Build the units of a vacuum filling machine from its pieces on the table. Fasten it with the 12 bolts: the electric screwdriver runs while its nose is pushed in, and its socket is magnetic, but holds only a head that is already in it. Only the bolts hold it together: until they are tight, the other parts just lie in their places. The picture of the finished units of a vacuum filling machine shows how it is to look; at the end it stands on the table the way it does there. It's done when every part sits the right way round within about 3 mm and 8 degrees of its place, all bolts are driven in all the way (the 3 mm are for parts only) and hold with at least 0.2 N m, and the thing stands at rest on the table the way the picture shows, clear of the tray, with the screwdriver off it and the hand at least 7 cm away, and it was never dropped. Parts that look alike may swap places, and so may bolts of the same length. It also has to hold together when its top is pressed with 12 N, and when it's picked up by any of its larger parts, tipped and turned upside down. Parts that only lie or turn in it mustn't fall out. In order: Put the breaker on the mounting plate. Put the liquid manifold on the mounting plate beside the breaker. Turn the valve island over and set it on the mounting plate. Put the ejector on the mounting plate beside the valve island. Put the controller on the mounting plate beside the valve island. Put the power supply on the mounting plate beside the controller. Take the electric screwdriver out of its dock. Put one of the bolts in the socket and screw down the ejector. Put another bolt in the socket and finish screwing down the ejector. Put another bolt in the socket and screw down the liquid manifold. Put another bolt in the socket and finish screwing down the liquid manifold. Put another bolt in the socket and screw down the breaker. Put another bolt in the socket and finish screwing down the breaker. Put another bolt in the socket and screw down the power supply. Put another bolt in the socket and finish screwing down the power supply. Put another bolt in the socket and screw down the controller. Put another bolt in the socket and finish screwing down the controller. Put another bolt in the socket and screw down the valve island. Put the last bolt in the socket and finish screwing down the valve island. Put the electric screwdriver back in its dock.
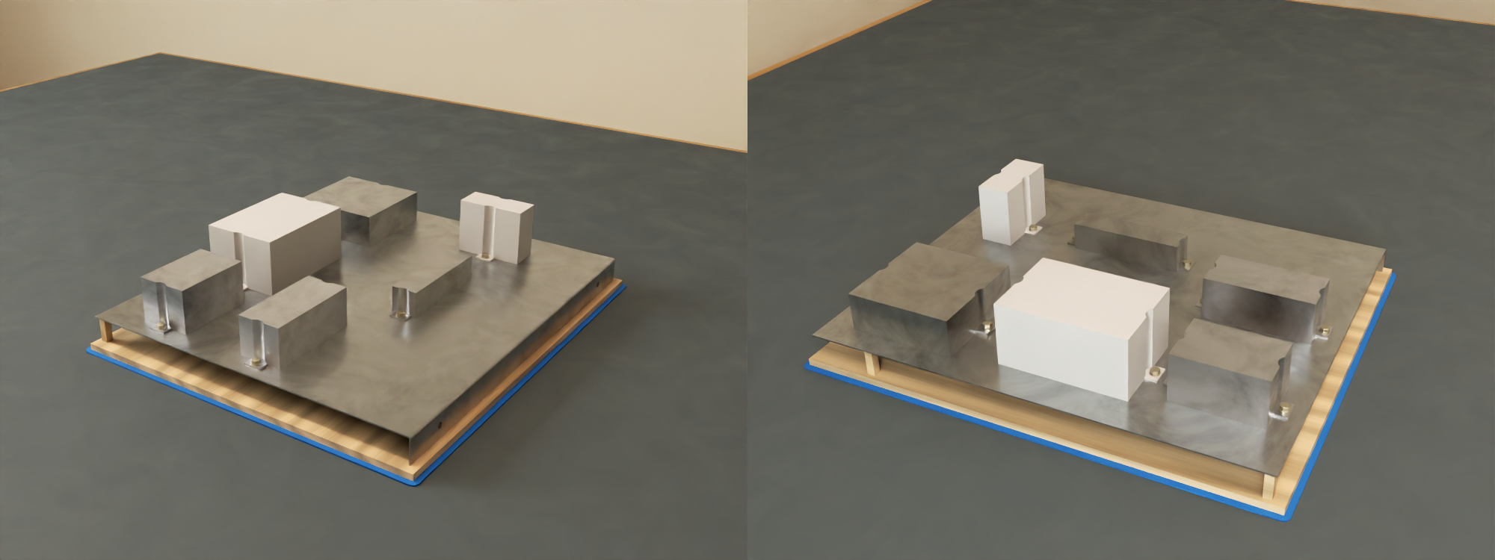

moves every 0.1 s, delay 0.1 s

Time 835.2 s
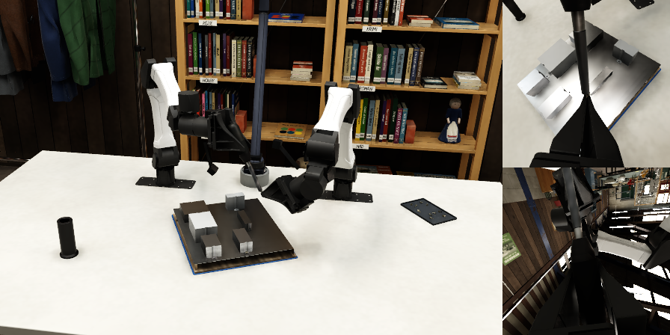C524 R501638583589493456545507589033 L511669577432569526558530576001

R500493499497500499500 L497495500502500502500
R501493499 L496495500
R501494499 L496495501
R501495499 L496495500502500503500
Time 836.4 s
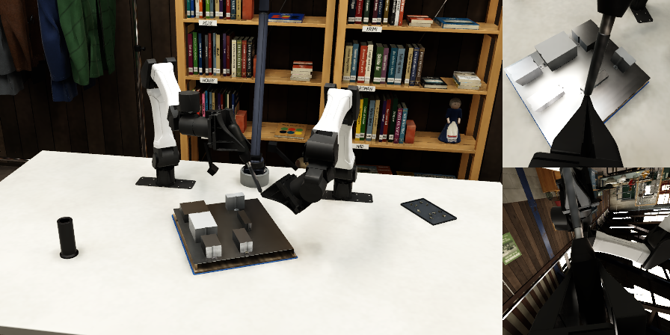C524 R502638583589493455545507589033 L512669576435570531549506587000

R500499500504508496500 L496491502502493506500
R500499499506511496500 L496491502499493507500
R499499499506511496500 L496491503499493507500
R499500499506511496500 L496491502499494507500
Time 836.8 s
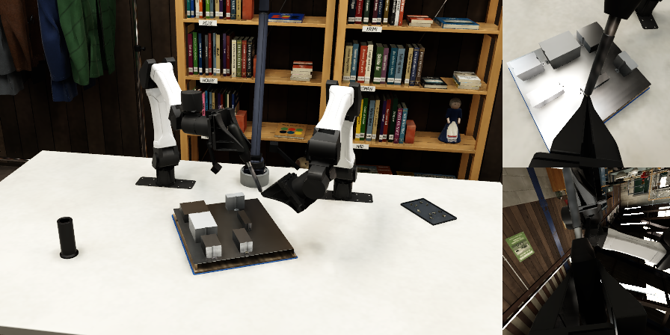C524 R501638583583493444556499583033 L512668577431569524541509591001

R499500500505511496500 L496492502499494507500
R500500500505511496500 L495491502498494507500
R500500500506511496500 L495491502498494507500
R500500500506511496500 L495492503498494507500
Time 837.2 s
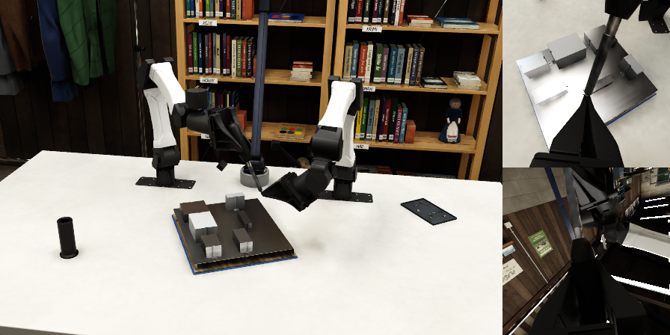C524 R501638582573493432567492573033 L511668576428568515533514593001

R500501500506511496500 L495492503498495506500
R500500500506510495500 L496492503497495506500
R500500500506510495500 L496492502497495507500
R500500500506510495500 L496492502497495508500
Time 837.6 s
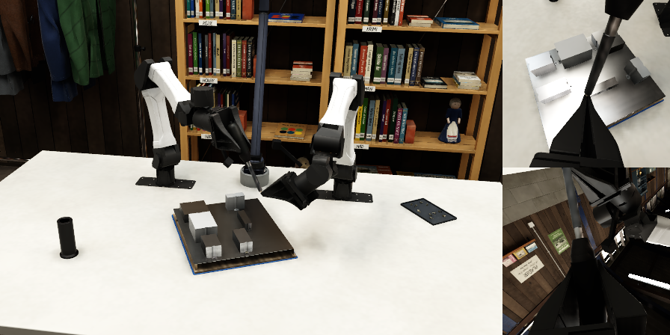C524 R500638582562495422577483562033 L511669577426567506524518595001

R501500500505511496500 L495491502497495507500
R501500500505511496500 L495491502497495507500
R501498500504509496500 L497493501497495506500
R501491500501506494500 L499498499498497503500
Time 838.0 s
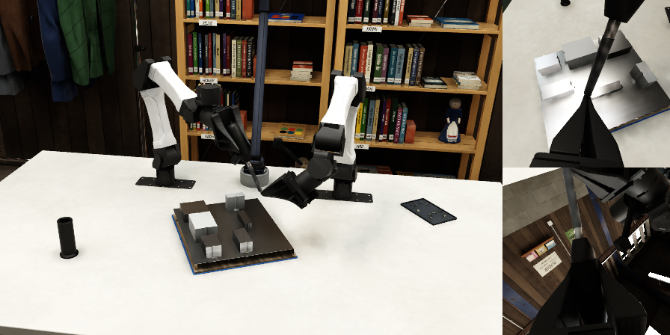C524 R500639582550498413584476549033 L511669577423564497516523596001

R501486500498502494500 L502502498499498500500
R502486500497500495500 L502504498499499499500
R502486500496500495500 L502504498
hold
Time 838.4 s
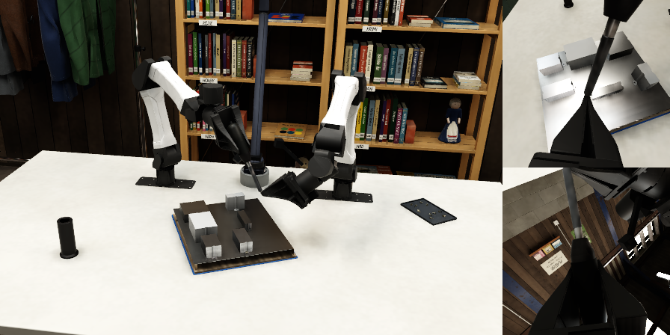C524 R500638582548499412585475546033 L511669576423564496515524596000

hold
hold
hold
hold
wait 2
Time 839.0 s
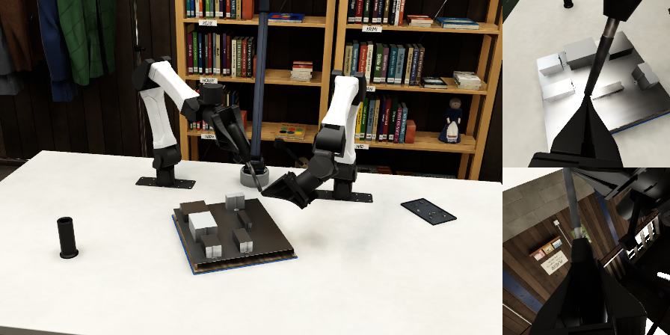C524 R500639582548498412585474546033 L511669576423563496515524596000

hold
hold
hold
hold
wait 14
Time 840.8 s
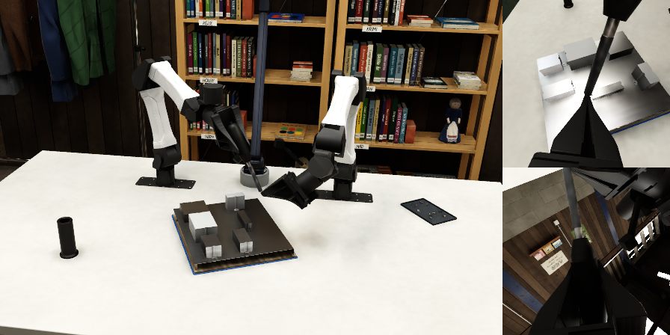C524 R500639582548499412585474546033 L512669576423563496515524596000

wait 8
L501502498500499499514
L500501499500499499510
R502484499 L500501500500500500500
L500500500
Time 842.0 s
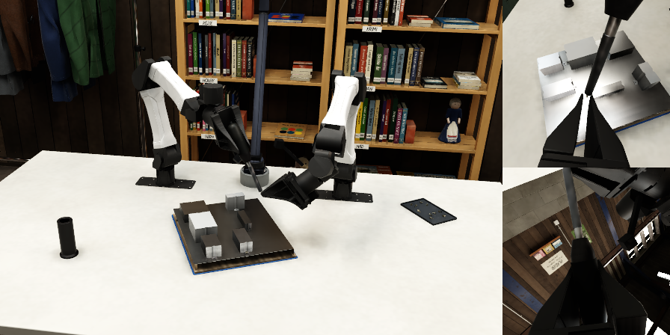C524 R500638582548498412585474546033 L512669576423564496515524596010

hold
R501484500 L500501499
R500483499496500497500 L501502499
R501487492498499502500 L504502499
R503494483501497508500 L508501499
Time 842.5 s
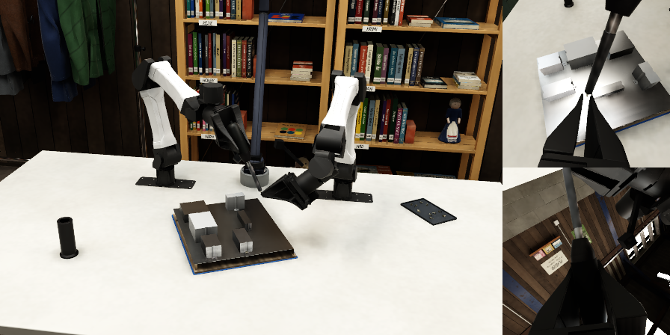C524 R500638581548500412585476546033 L512670576423564496514524596010

R503502476503496512500 L512498499
R502507473504495514500 L515495499
R501511472506495515500 L513494499
R500512472507494514500 L509495500
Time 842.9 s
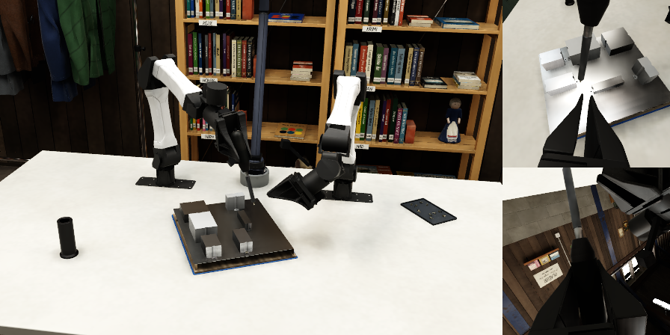C524 R500645573551520416586490550033 L517669576423564496515524596010

R497514472508494513500 L505497500
R496516473508493512500
R497517479504495508500
R500517486500497503500
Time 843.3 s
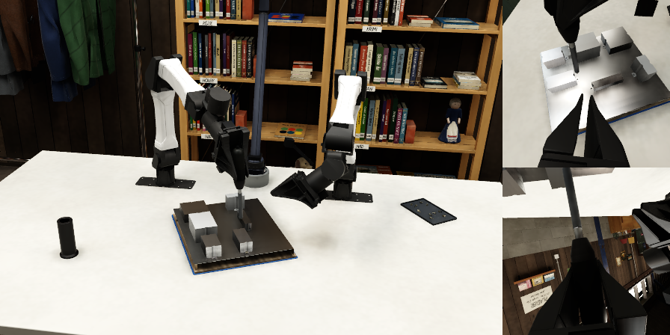C524 R498655565551541425583499556033 L518668576423564496514524596010

R502512490
R505507493
R505500494
R504495494
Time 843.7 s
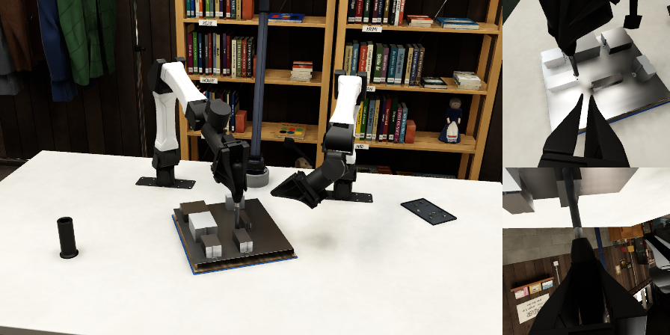C524 R497662563551544426583499556033 L518668576423564496514524596010

hold
R504490494
hold
hold
